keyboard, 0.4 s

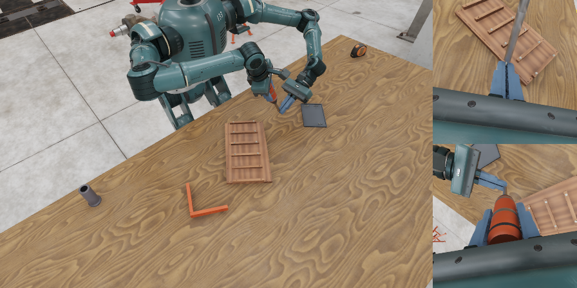R 146 597 726, 37 88 28, -22 38 -90, 36. L 210 732 776, -64 58 -50, -62 0 79, 2. Base. Camera 851, -5 76 64, 100 7 0

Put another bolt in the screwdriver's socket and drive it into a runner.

R> x36 L> a1 f1 z15
